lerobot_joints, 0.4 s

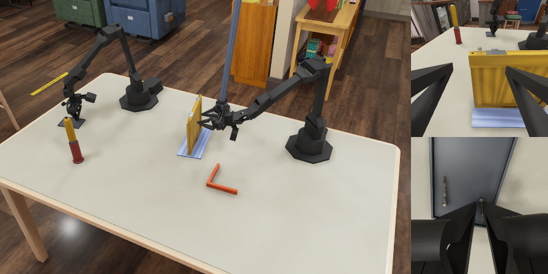R joints -31 9 120 0 50 -150, 353 -643 780, 1 0 -100, -87 -50 -1, 8. L joints 46 2 121 113 33 50, 324 45 967, 21 -94 -28, -98 -19 -7, 64. Camera 1441 582 1843, -71 -33 -62, -43 90 0
{"right_j1.pos": -30.6, "right_j2.pos": 9.4, "right_j3.pos": 120.1, "right_j4.pos": 0.3, "right_j5.pos": 50.1, "right_j6.pos": -150.5, "right_grip.pos": 12, "left_j1.pos": 46.4, "left_j2.pos": 2.0, "left_j3.pos": 120.7, "left_j4.pos": 112.7, "left_j5.pos": 32.6, "left_j6.pos": 49.9, "left_grip.pos": 97}

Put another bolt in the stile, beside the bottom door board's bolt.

{"right_j1.pos": -30.6, "right_j2.pos": 10.2, "right_j3.pos": 120.0, "right_j4.pos": 0.4, "right_j5.pos": 50.2, "right_j6.pos": -150.6, "right_grip.pos": 12, "left_j1.pos": 46.4, "left_j2.pos": 2.0, "left_j3.pos": 120.7, "left_j4.pos": 112.7, "left_j5.pos": 32.6, "left_j6.pos": 49.9, "left_grip.pos": 97}
